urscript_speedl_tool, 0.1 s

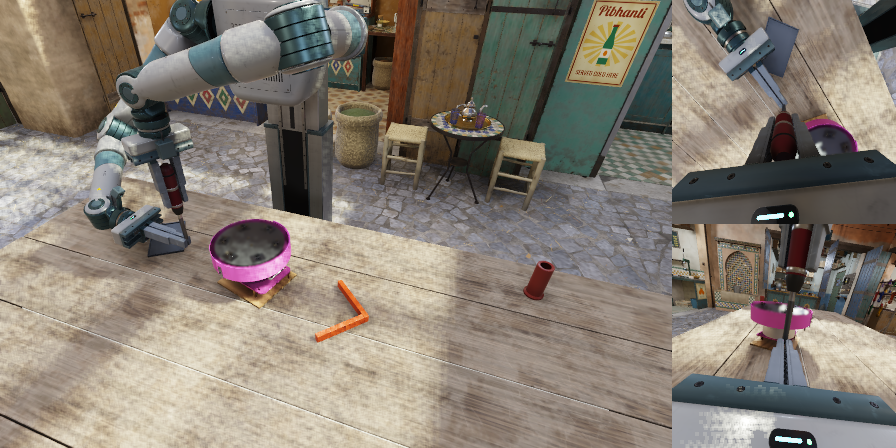R -384 614 756, 94 10 -32, -33 1 -95, 3. L -373 481 749, 1 100 1, 71 -1 70, 30. Base. Camera 698, 1 59 81, 100 -2 0

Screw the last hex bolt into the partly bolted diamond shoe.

speedl(in_tool([0.000, 0.000, 0.000, 0.00, 0.00, 0.00]), a=5) # right
rq_move(244) # right
speedl(in_tool([0.000, 0.000, 0.000, 0.00, 0.00, 0.00]), a=5) # left
rq_move(216) # left
set_base([0.000, 0.000, 0.00])
